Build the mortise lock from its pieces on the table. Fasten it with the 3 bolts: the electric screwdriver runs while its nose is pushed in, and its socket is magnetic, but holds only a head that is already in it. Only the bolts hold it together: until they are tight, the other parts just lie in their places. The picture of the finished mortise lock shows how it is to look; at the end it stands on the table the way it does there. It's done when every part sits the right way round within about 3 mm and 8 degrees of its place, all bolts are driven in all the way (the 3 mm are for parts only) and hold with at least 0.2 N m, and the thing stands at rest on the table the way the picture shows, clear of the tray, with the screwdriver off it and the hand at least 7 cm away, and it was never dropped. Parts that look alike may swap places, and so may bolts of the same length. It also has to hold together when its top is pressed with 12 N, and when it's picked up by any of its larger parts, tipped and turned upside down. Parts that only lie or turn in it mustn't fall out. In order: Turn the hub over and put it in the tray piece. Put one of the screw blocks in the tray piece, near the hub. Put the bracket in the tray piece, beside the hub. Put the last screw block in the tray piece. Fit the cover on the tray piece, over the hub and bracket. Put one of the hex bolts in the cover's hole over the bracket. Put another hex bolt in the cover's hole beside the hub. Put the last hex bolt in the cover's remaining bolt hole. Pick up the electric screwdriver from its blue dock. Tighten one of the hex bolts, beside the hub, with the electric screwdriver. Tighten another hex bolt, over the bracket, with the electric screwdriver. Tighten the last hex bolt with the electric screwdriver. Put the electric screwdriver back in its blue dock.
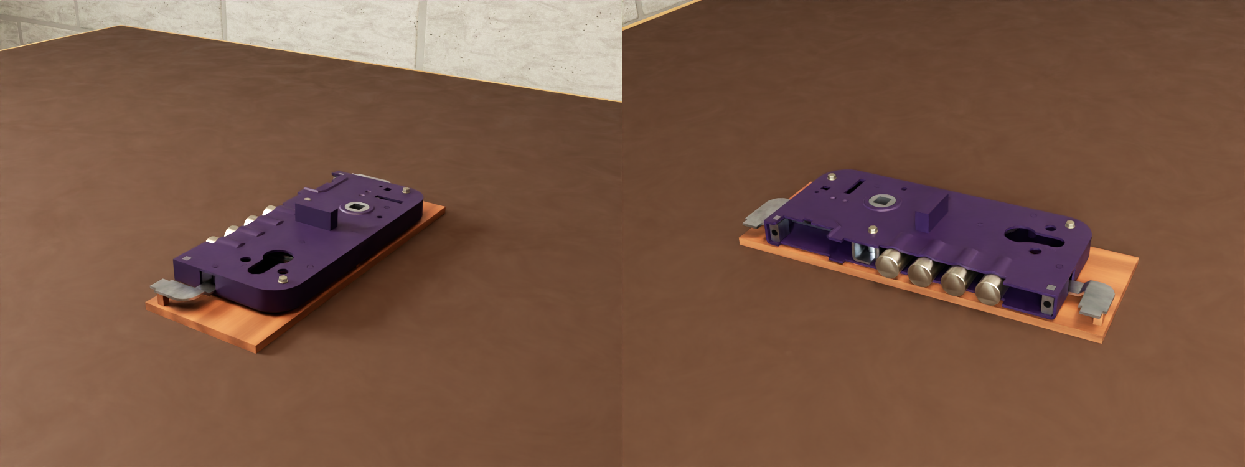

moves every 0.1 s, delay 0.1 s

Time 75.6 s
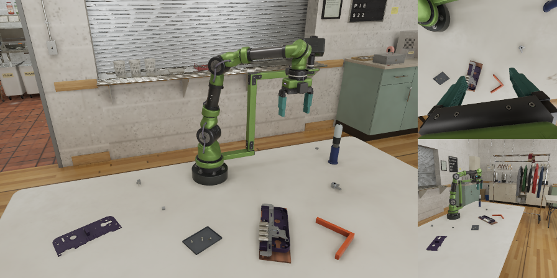C524 R578593511500600500596500529094e511552546

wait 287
R501499500500499500500
R502499500500496500460
R507504501500488500460
R512511500500480500460
R517520500500473500500
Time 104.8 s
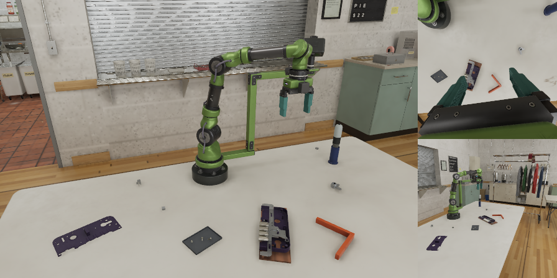C524 R580594511500600500591500540094e513553545

R521527500500467500500
R523530501500464500460
R523530502500464500460
R522531502500464500500
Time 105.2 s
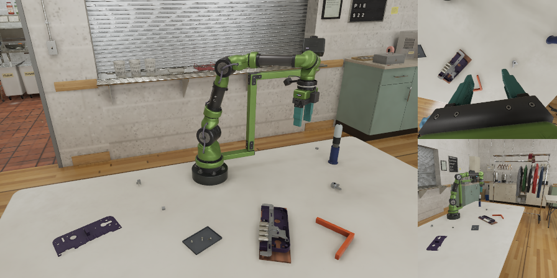C524 R588604511500600500566501575056e518554543

R522531502500464499500
R523531501500464499500
R523530500500464500500
R522529500500464500500
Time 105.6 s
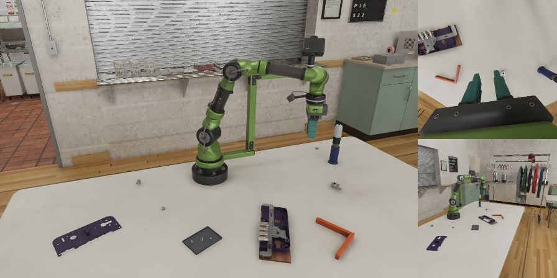C524 R598618512500600500517500599030e525557539

R522528501500464499500
R523529500500464499500
R523530500500465500500
R523531500500465500500
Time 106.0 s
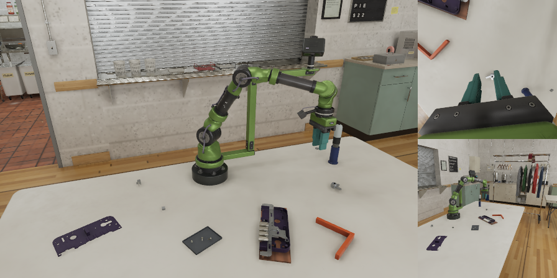C524 R609632512500600500457500590030e537564532

R523531500500464499500
R522530500500464499500
R522530501500464499500
R522530501500464500500
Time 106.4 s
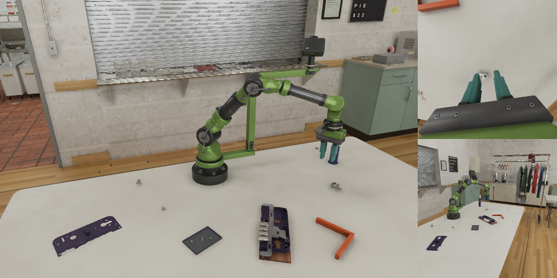C524 R619646513500600500416500555030e546572527

R521531500500464500500
R521531500500464499500
R522530500500464499500
R522530500500464499500
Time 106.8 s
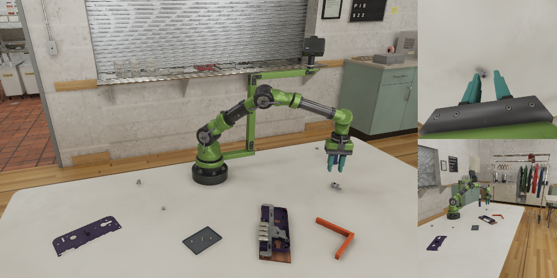C524 R628659513500600500400500503030e555584523

R521530500500465499500
R518528500499471500500
R514524500499478500500
R508517499500487499500
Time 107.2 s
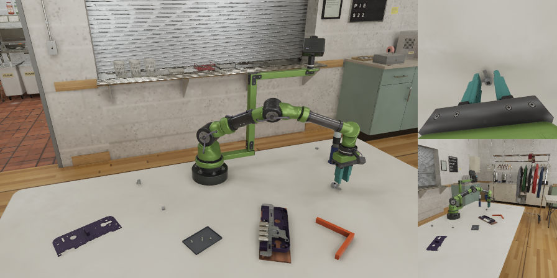C524 R637672513499600500410499457030e563597523

R503510499500495499500
R501504500
R500501500500500500500
R500500500
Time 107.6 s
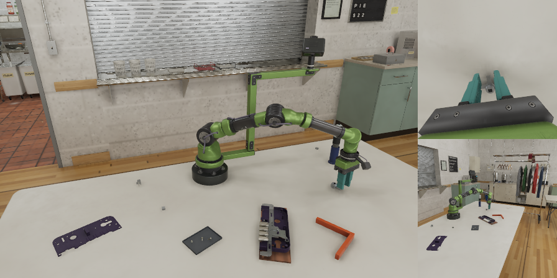C524 R638676513500600500413500450030e564598523

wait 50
R500501500
R500505499
R500509499
R500510499501500500500
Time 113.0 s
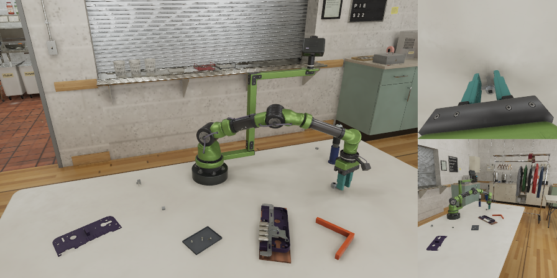C524 R638677513500600500413500450030e564599522

R500509499
R500507499
R500505500500500500494
R500503500
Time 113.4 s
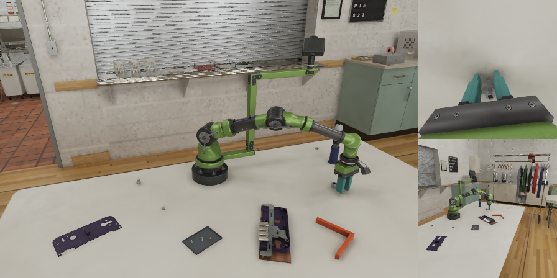C524 R638681512500600501413500450030e564601522

hold
hold
R500500500500500500494
hold
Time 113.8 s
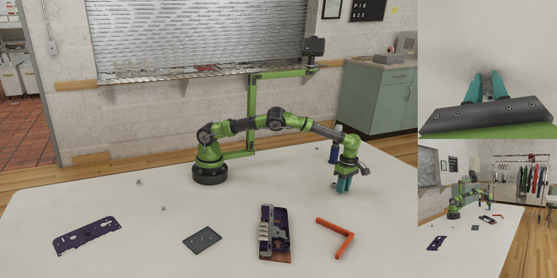C524 R638681512500600501413500450018e564601522

R500500500500500500494
hold
R500500500500500500496
hold
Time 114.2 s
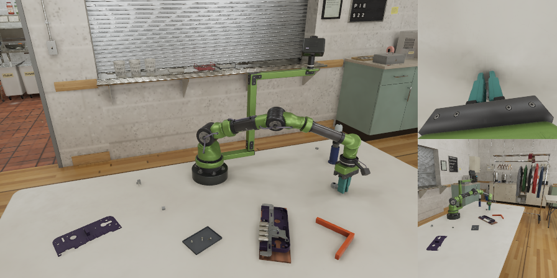C524 R638681512500600501413500450009e564601522

R500500500500500500497
hold
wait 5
Re501497505
hold
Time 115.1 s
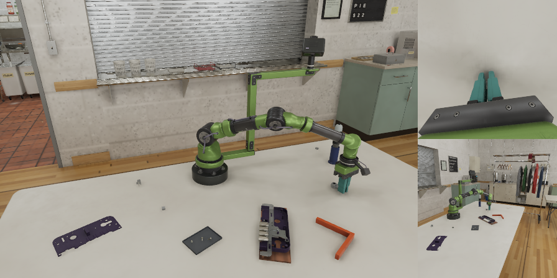C524 R638681512500600501413500450009e565601522

hold
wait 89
R500499500
R500495500
R500489499
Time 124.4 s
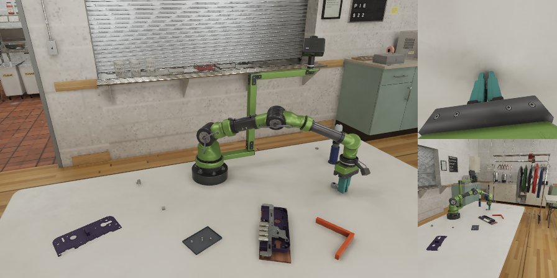C524 R638681512500600501413500450009e565600523

R498481498498500499500
R495476495494501498500
R488479491487502496500
R481486487480504495500
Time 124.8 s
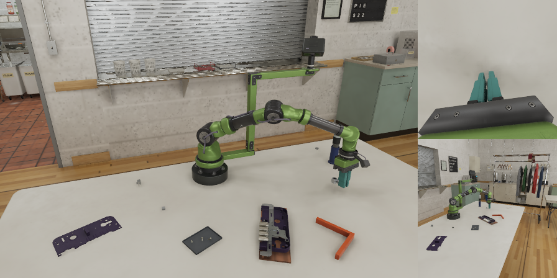C524 R636672510504599490413498451009e560590525

R477489484476505493500
R475490482474504491500
R473491481473504490500e483471525
R473491481473505490500e486480520
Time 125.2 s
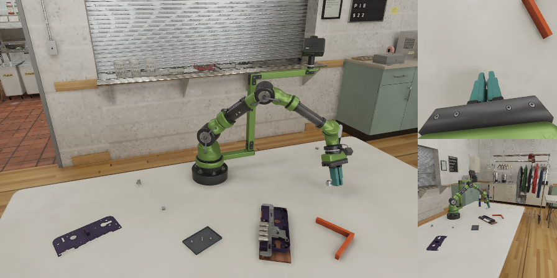C524 R627668503513590458410493457009e554578532

R473492481473505490500e491487515
R472491482472504489500e495493510
R472489482472504488500e499498504
R474487483473503488500e504503500
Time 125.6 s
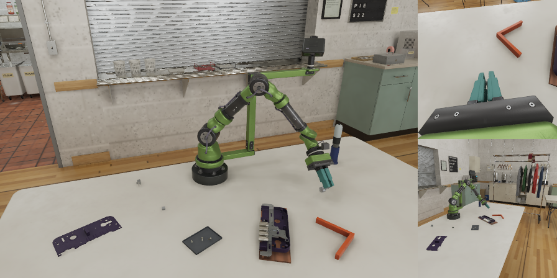C524 R613664494523558422406494467009e549571539

R475489483474502488500e510509498
R477492485475502488500e515515496
R483501490481501491500e518520495
R489510494488500495500e518522493
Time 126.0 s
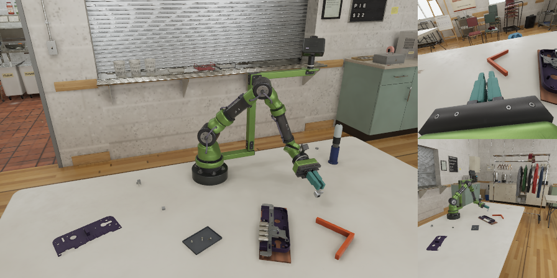C524 R603661488528524407404499471009e554577538

R494513497493500497500
R497513499e510514493
R500508500
R500503499
